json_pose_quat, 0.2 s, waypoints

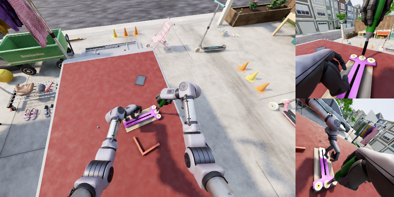R 624 -93 940, 6 19 -98, 28 94 20, 23, tips 15 26 124, 22 64 125, 5 64 125, -12 43 56, -28 40 51. L 606 58 802, -7 -54 -84, -93 33 -13, 5, tips 15 -32 109, 22 -60 109, 5 -43 74, -11 -40 66, -27 -38 60. Base. Head 0 58. Camera 229 0 1627, 53 0 -85, 0 -100 0
{"right": {"position": [0.624, -0.093, 0.940], "rotation": [0.018, 0.143, 0.985, 0.098], "gripper": 0.023, "thumb": [0.015, 0.026, 0.124], "index": [0.022, 0.064, 0.125], "middle": [0.005, 0.064, 0.125], "ring": [-0.012, 0.043, 0.056], "little": [-0.028, 0.040, 0.051]}, "left": {"position": [0.606, 0.058, 0.802], "rotation": [0.190, 0.538, -0.793, 0.212], "gripper": 0.005, "thumb": [0.015, -0.032, 0.109], "index": [0.022, -0.060, 0.109], "middle": [0.005, -0.043, 0.074], "ring": [-0.011, -0.040, 0.066], "little": [-0.027, -0.038, 0.060]}, "base": [0.000, 0.000, 0.000], "head": [-0.001, 1.012]}

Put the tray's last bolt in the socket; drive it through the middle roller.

{"right": {"position": [0.625, -0.093, 0.942], "gripper": 0.008, "thumb": [0.019, 0.057, 0.113], "index": [0.021, 0.048, 0.119], "middle": [0.005, 0.050, 0.119], "ring": [-0.012, 0.042, 0.056], "little": [-0.027, 0.039, 0.052]}, "head": [0.001, 1.012]}
